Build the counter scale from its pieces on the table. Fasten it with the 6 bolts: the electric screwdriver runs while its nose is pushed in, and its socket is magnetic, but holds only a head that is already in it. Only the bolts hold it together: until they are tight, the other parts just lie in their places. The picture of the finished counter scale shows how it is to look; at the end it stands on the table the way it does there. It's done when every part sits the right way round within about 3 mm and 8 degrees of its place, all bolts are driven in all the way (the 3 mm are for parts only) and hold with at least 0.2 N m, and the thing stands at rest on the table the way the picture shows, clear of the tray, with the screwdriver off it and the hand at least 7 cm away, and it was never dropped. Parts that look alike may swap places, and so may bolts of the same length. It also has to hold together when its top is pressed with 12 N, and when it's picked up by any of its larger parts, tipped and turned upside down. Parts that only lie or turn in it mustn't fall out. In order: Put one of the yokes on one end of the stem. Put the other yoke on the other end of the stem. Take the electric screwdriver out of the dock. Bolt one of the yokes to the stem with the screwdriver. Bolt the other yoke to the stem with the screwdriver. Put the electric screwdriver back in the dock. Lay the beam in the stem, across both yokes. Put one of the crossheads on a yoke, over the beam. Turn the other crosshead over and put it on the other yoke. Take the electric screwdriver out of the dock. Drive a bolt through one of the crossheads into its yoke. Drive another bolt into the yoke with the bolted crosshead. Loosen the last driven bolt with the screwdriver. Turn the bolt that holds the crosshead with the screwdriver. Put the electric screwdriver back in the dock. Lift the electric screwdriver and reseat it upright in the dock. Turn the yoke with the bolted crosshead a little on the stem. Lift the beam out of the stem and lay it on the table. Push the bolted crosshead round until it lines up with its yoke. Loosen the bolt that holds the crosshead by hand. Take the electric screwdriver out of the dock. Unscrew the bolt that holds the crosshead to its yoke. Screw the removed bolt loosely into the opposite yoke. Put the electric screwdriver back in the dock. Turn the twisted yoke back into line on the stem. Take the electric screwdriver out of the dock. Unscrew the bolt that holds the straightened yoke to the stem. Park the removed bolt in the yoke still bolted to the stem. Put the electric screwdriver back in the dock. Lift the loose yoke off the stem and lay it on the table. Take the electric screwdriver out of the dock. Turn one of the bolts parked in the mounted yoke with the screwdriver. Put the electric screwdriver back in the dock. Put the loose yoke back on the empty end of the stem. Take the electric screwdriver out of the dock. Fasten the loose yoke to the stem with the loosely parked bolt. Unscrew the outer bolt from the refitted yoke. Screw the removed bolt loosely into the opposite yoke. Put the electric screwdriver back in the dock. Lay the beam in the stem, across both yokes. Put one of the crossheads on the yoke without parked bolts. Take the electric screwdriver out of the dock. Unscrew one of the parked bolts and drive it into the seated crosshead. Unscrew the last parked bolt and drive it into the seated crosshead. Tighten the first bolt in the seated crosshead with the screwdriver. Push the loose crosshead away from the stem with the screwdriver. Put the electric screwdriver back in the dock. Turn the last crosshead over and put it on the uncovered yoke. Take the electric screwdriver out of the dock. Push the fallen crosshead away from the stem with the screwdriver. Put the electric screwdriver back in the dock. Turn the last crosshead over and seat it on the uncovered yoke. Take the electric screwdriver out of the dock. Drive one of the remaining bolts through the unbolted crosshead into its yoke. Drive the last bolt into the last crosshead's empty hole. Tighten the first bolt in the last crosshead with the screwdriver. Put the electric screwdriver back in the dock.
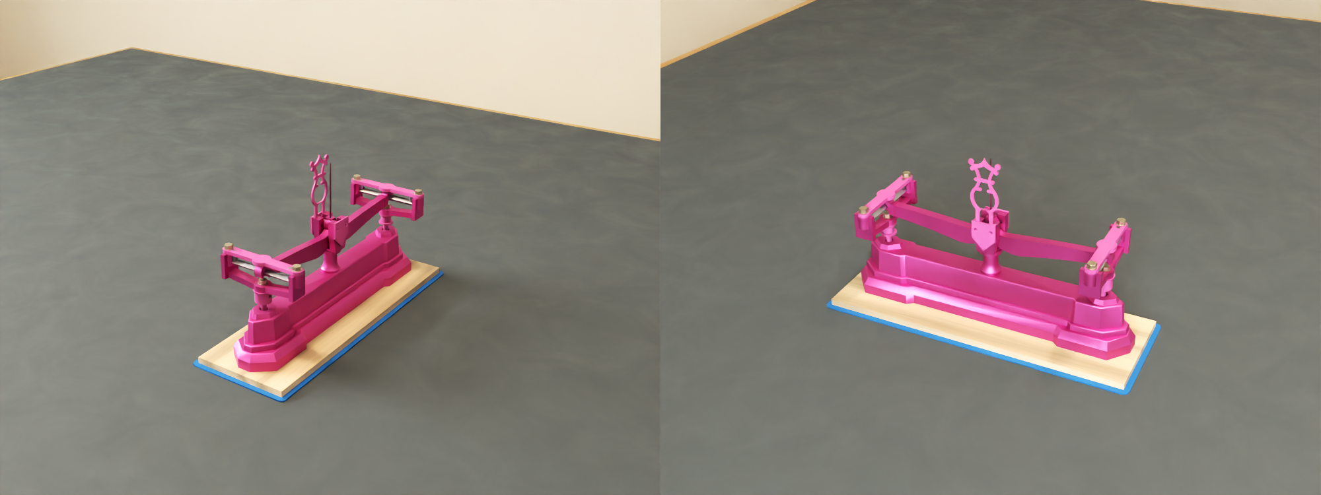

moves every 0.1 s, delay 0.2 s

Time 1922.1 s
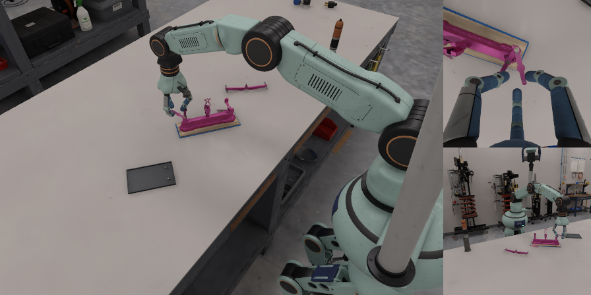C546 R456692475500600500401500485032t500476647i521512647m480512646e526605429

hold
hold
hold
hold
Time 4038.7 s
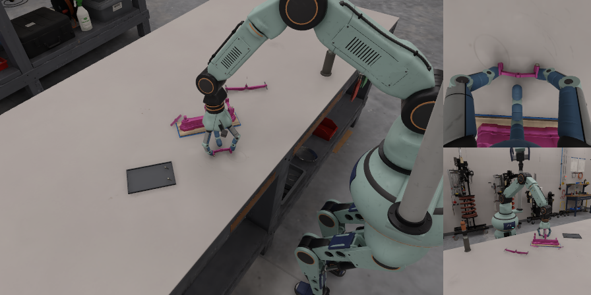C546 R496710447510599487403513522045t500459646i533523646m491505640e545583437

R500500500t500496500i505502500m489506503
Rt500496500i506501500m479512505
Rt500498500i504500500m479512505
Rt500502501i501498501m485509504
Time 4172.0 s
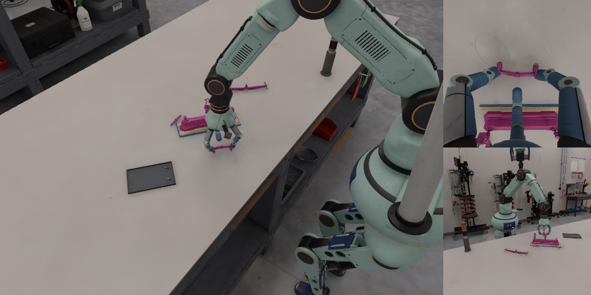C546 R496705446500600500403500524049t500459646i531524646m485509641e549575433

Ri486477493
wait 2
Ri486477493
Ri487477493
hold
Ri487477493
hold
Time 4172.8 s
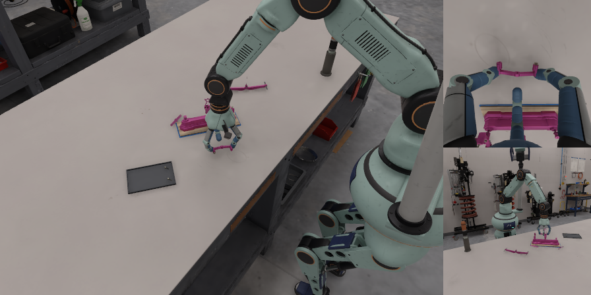C546 R496705446500600500403500524049t500458646i532523646m485509641e549575433

hold
Ri486477493
hold
hold
hold
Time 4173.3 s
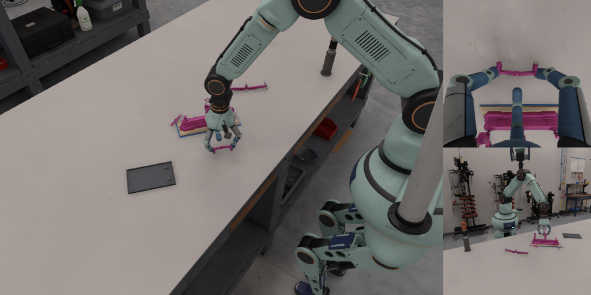C546 R496705446500600500403500524050t500458647i533522646m485509641e549575433

Ri486477493
hold
hold
hold
hold
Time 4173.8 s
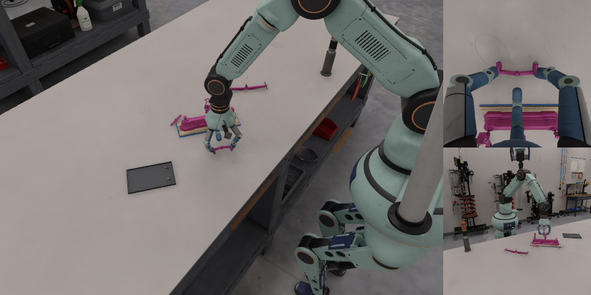C546 R496705446500600500403500524050t500458646i534522647m485509641e549575433

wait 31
Rt499518495
Rt499518495
hold
hold
hold
hold
hold
hold
hold
hold
hold
hold
hold
hold
hold
hold
R499496501500499500500
R499491502
R500482505501498500500
R501472509501497500500
R502464515501497499500
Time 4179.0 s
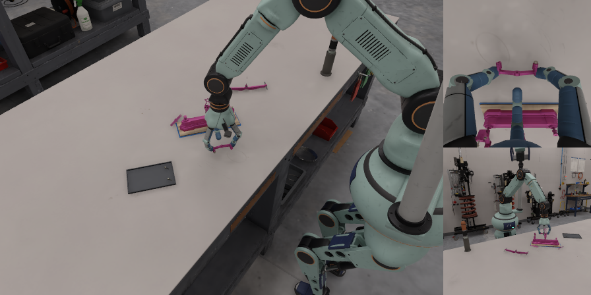C546 R496702447500600500403500523050t500458646i534522647m485509641e551572433

R503459522502498499500
R503459527503499500500
R503461532
R504465537502501499500
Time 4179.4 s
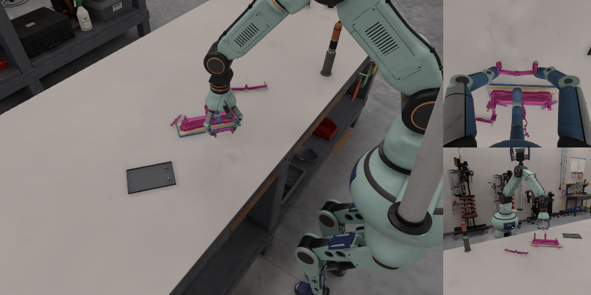C546 R497686455500600503402500519050t500458646i534522647m485509641e559564433

R505470542503502498500
R506476544503502498500
R505480546502502497500
R505487548502502496500
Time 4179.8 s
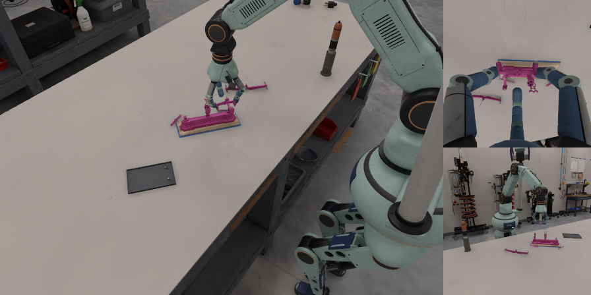C546 R499671472502600506402500521050t500458646i534521647m485509641e564561438

R506497548501502495500
R506508545500501494500
R505518542499500493500
R504525534498499492500
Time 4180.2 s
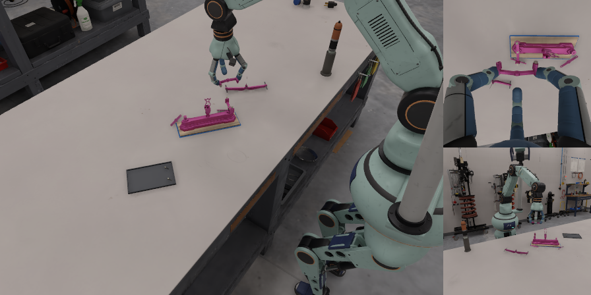C546 R501667493508599507403506523050t500458646i534521647m485509641e561569447

R503530525497498492500
R501528514497497494500
R501523505498498496500
R502517500499499498500i486478493
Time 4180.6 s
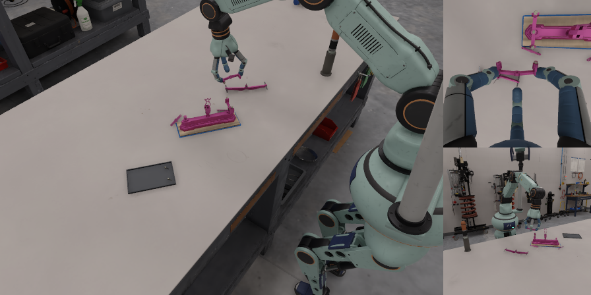C546 R503677506518598503404517521050t500458646i534521647m485509641e556582455

R502511497
R502508495
R501507495
R500507496
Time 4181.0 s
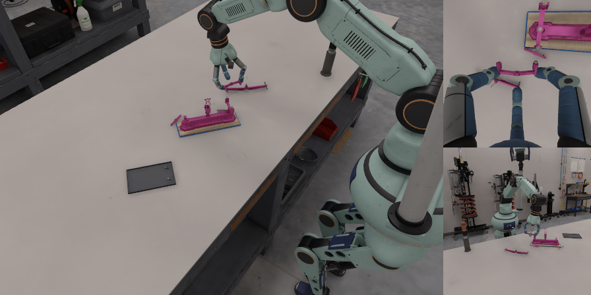C546 R504685506522597501404522519050t500459646i534521647m485509641e553588457

R500506497t499518496
R500505498t499518496
R501504498
Rt499518495
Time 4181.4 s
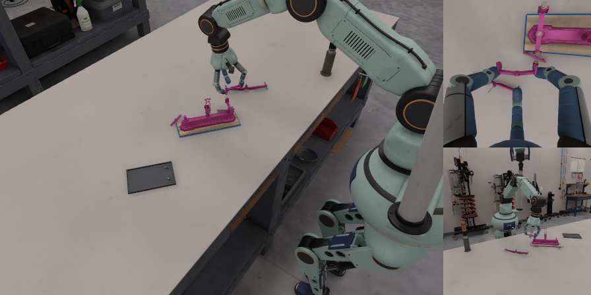C546 R504688505522597502404521519050t500459646i534521647m485509641e553588457

Rt499518495
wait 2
Rt499518496
Rt499518496
Rt499518496
hold
Rt499518495
Rt499518495
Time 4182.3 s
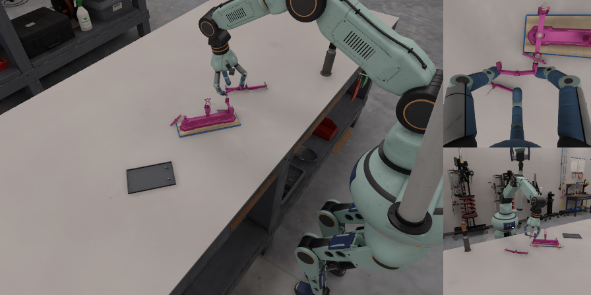C546 R504689504522598502404521519050t500459646i535521647m485509641e553588457

hold
Rt499518496
Rt499518496
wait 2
Rt499518495
Rt499518495
hold
Rt499518496
Rt499518496
Rt499518496
hold
Rt499518495
Rt499518495
hold
Rt499518496
Rt499518496
Rt499518496
hold
Rt499518495
Rt499518495
R500500499501500500500
R500501498t499518496
R500501498501500500500t499518496
R500500499501500501500t499518496
hold
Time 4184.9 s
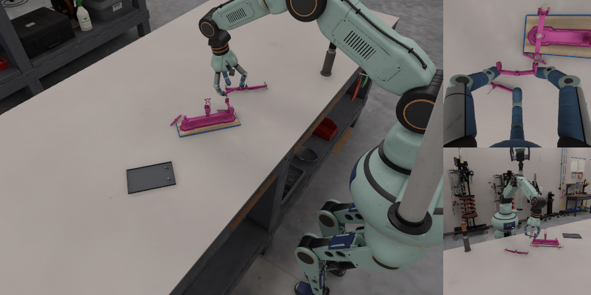C546 R504689504522597503404521519050t500459646i535521647m485509641e553588456

Rt499518495
Rt499518495
hold
Rt499518496
Rt499518496
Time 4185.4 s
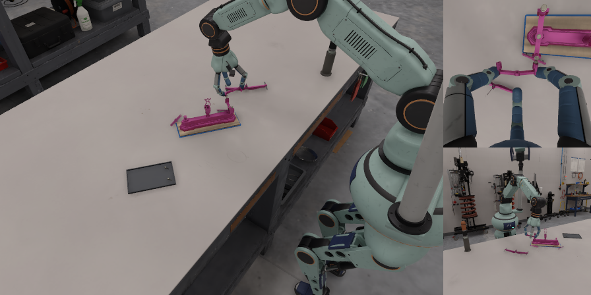C546 R504689504521598503404520519050t500459646i535521647m485509641e553587456

Rt499518496
hold
hold
Rt499518495
Rt499518495
hold
Rt499518496
Rt499518496
Rt499518496
hold
hold
Rt499518495
Rt499518495
hold
Rt499518496
Rt499518496
Rt499518496
hold
hold
Rt499518495
Rt499518495
hold
Rt499518496
Rt499518496
Rt499518496
hold
hold
R500501499
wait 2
